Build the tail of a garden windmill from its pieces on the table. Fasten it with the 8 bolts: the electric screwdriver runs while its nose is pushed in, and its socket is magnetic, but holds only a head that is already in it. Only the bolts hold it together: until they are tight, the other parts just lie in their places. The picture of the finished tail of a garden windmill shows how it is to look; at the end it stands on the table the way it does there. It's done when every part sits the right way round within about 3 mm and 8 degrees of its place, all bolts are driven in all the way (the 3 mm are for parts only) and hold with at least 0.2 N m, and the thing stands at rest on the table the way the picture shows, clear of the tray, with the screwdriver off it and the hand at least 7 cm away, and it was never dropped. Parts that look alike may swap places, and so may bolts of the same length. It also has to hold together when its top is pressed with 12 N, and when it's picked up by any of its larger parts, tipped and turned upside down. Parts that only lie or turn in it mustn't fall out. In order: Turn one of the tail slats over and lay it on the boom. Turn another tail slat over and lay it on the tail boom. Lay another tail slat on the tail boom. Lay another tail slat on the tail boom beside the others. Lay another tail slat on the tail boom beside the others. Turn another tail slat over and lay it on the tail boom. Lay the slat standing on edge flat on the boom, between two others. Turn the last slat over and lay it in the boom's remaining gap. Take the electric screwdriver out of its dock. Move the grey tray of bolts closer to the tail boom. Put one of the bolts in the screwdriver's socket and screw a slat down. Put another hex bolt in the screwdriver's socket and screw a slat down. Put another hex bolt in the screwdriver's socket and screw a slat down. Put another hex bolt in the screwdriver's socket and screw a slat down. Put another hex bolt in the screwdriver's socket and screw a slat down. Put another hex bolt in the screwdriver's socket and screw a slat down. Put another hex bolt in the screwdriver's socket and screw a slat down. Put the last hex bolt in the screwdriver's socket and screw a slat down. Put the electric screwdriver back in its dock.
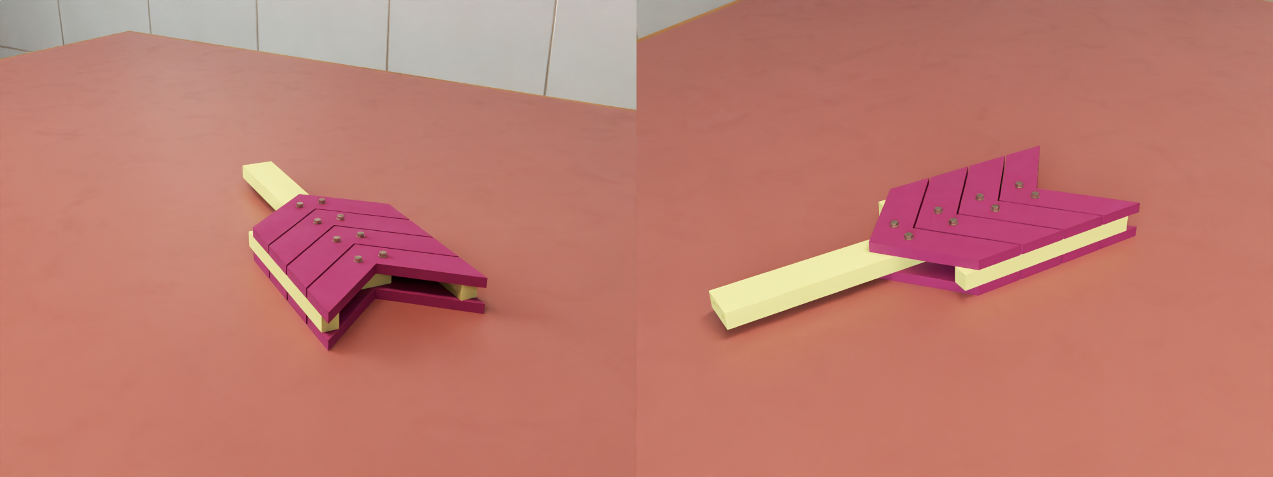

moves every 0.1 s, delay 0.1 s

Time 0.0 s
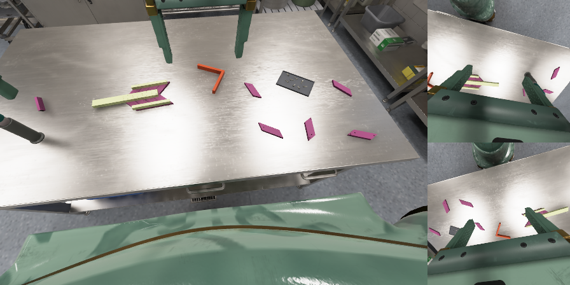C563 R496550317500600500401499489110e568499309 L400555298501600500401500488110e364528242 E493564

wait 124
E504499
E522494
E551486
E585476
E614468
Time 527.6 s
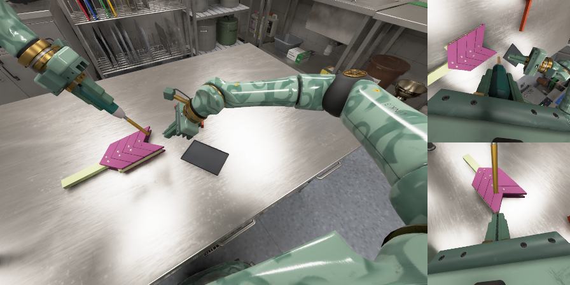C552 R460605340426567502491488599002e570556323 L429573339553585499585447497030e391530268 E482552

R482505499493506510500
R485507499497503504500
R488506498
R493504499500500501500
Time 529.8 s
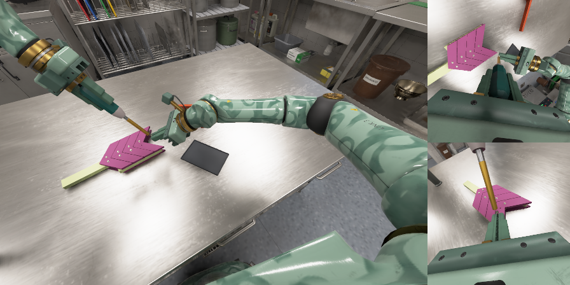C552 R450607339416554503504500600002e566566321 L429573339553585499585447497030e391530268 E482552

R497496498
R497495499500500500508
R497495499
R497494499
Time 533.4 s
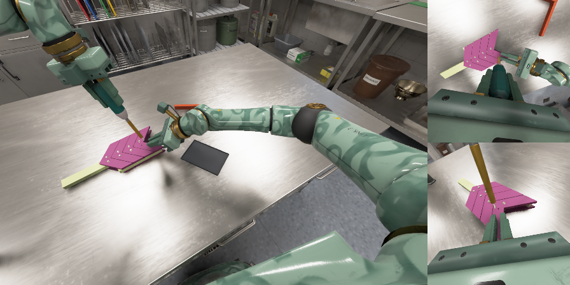C552 R443616340415553503504500600008e558572319 L434573340515599500599485497030e400520272 E482552

L503506500501500508500
R501501499500500500500 L502509501500500503500
L501508500
L501505499
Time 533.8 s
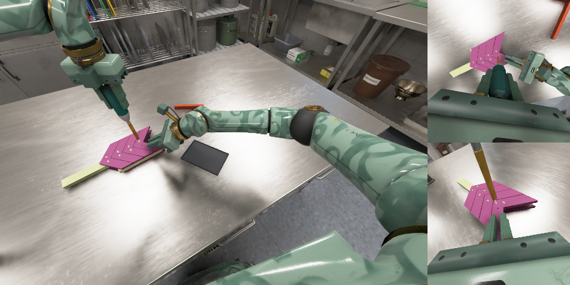C552 R443617340415553503504500600008e558572319 L435576341501600501600499497030e404519275 E482552

L500502499
hold
L500499499500500501500
hold
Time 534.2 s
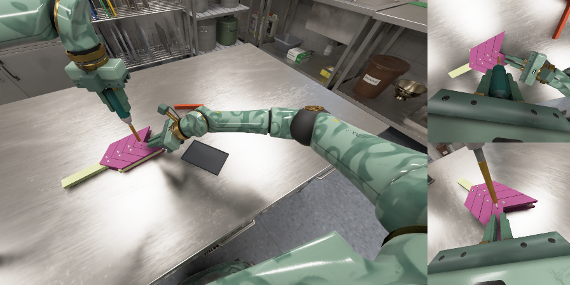C552 R443617340415553503504500600008e558572319 L435578341501600500600499497030e404520275 E482552

hold
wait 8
R500502499
L499501500
L499503500
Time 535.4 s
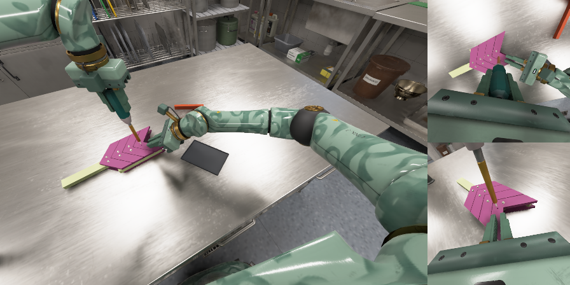C552 R443617340415552503504500600008e558573319 L435578340500600500600500497030e404519275 E482552

L499503500
L500502499
L501502499
L501501500
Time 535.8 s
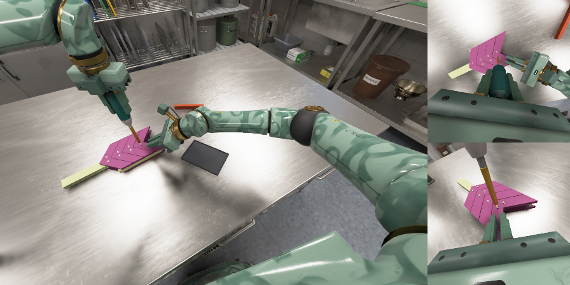C552 R443617340415552503504500600008e558573319 L435580340500600500600500497030e404520275 E482552

L501501500
L500501499
hold
hold
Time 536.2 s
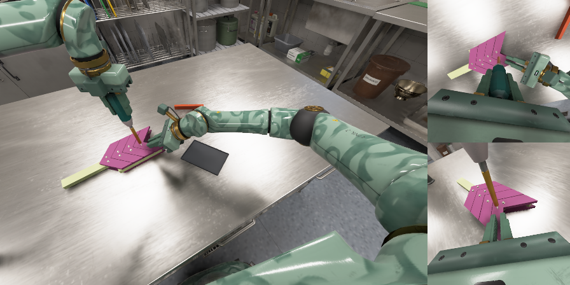C552 R443617340415552503504500600008e558573319 L435581340500600500600500497030e403521275 E482552

L500499500
hold
hold
L500500499
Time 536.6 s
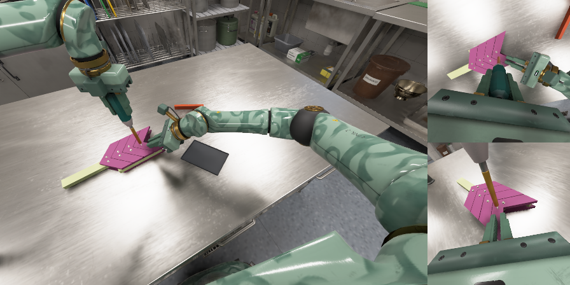C552 R443617340415552503504500600008e558573319 L435581341501600500600499497030e404521275 E482552

L500502499
L500504500
L500504500
L500504500
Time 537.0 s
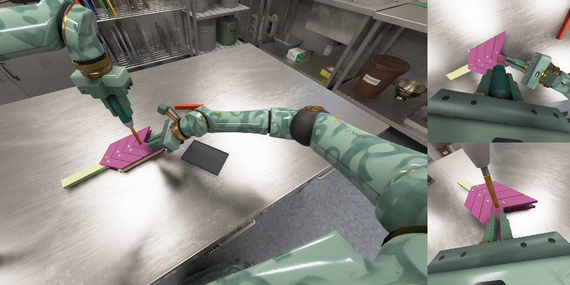C552 R443617340415552503504500600008e558573319 L435583341501600500600499497030e403522276 E482552

L500505500
hold
hold
L500503499
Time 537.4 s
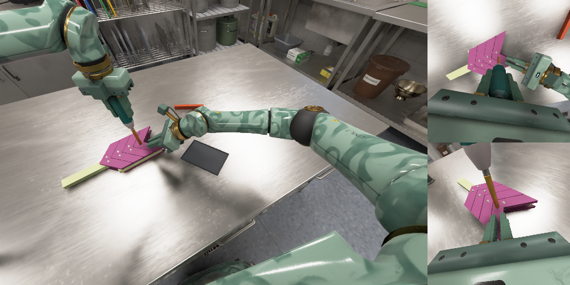C551 R443617341415552504504500600008e558573319 L435584341500600500600500497030e403522276 E482552

L500504500
hold
hold
hold
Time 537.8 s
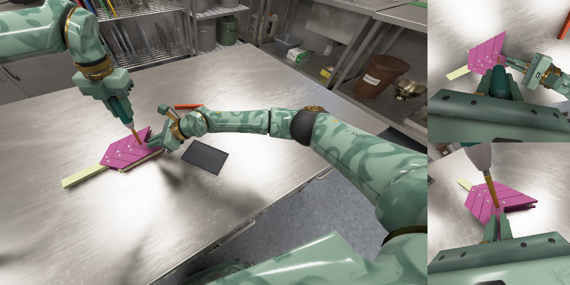C551 R443617340415552504504500600008e558573319 L435584341500600500600500497030e403523276 E482552

L500504499
hold
hold
L500504500
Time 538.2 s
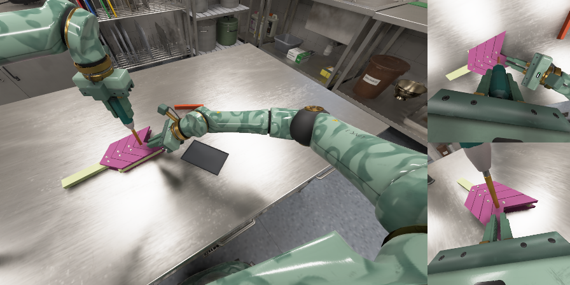C551 R443617341415552503504500600008e558573319 L435584341500600501600500497030e403523276 E482552

hold
hold
hold
L500504500
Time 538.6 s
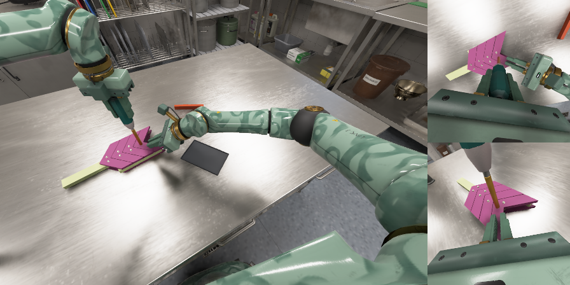C551 R443617340415552503504500600008e558573319 L435584341500600500600500497030e403523276 E482552

hold
L500504500
hold
L500504500
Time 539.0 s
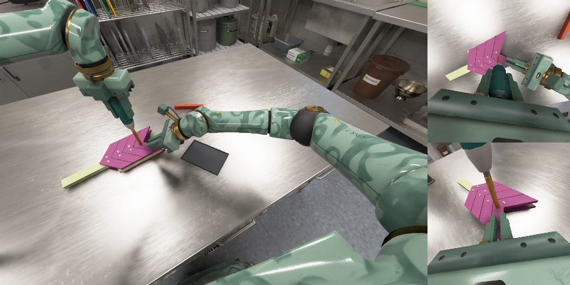C551 R443617340415552503504500600008e558573319 L435584341500600500600500497030e403523276 E482552

hold
L500505500
hold
hold
